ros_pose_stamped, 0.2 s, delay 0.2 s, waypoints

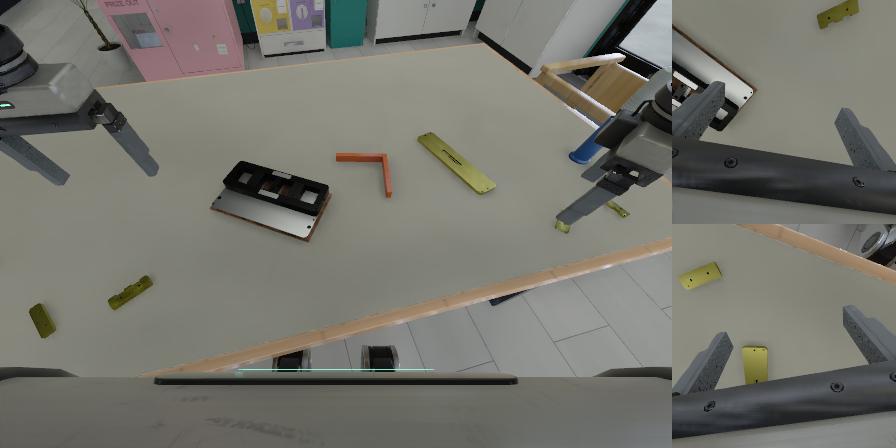R 353 -379 162, -1 1 -100, -71 71 1, 110. L 353 318 211, 0 0 -100, -14 99 0, 110. Base. Head 0 57. Camera 110 0 448, 55 0 -84, 0 -100 0
right_pose: {position: {x: 0.3525, y: -0.3789, z: 0.1617}, orientation: {x: 0.382, y: -0.924, z: -0.004, w: 0.002}}
right_gripper: {position: 0.1100}
left_pose: {position: {x: 0.3525, y: 0.3181, z: 0.2109}, orientation: {x: 0.068, y: -0.998, z: 0.002, w: 0.001}}
left_gripper: {position: 0.1100}
base: {forward: 0.0000, left: 0.0000, turn_left: 0.000}
head: {pan: 0.000, tilt: 0.994}

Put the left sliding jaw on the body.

right_pose: {position: {x: 0.3380, y: -0.3908, z: 0.1616}, orientation: {x: 0.362, y: -0.932, z: -0.004, w: 0.002}}
left_pose: {position: {x: 0.3638, y: 0.3055, z: 0.2115}, orientation: {x: 0.071, y: -0.997, z: 0.003, w: 0.002}}
base: {forward: 0.0286, left: 0.0026, turn_left: 0.166}
